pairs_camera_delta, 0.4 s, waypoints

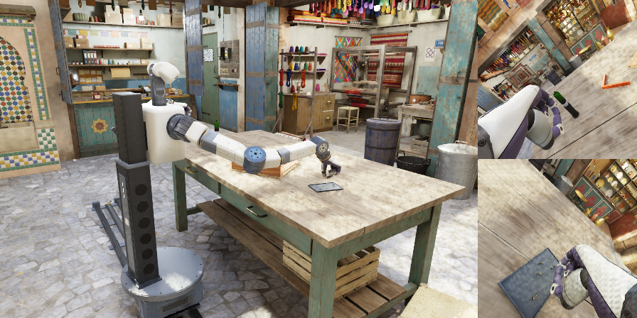R 446 102 1629, 1 96 28, 82 -17 54, 0, tips 17 39 106, 19 52 108, 6 43 71, -10 41 63, -21 40 57. L -357 -290 2269, 37 81 46, -79 54 -31, 0, tips 18 -40 106, 20 -51 108, 7 -44 64, -10 -42 57, -21 -41 52. Base. Camera 609, -1 -96 -28

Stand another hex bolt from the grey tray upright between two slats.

R: position x=-26 y=-37 z=+48 rotation rx=+0.0 ry=+8.9 rz=+3.1 thumb thumb_x=+0 thumb_y=+1 thumb_z=+0 index index_x=+0 index_y=-1 index_z=-1 middle middle_x=+0 middle_y=+0 middle_z=+0 ring ring_x=+0 ring_y=+0 ring_z=+0 little little_x=+0 little_y=+0 little_z=+0 | L: position x=+0 y=+0 z=+0 thumb thumb_x=+1 thumb_y=-4 thumb_z=-2 index index_x=+0 index_y=+4 index_z=-3 middle middle_x=+0 middle_y=+0 middle_z=+0 ring ring_x=+0 ring_y=+0 ring_z=+0 little little_x=+1 little_y=+1 little_z=+1 | base forward=+0 left=+0 turn_left=+0.0
